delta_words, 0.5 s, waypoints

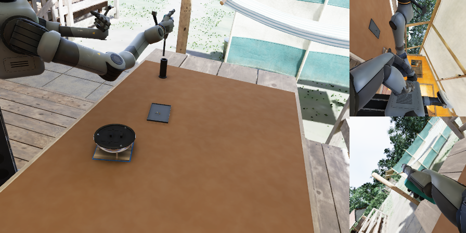R -27 404 1551, -37 -1 93, 93 2 37, 0, tips 72 92 78, 25 54 97, 6 44 90, -13 48 89. L -348 386 1420, -38 -57 -73, -69 -35 63, 29, tips 16 -24 123, 26 -69 125, 6 -69 124, -13 -40 67. Base. Camera 1478, 6 55 83, 99 -10 0

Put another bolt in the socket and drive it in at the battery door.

R left 1 up 18 tipnear 1t494503500i500495494m500497494r500497496 L right 0t500500500i500501500m500500500r500500500 B500500500
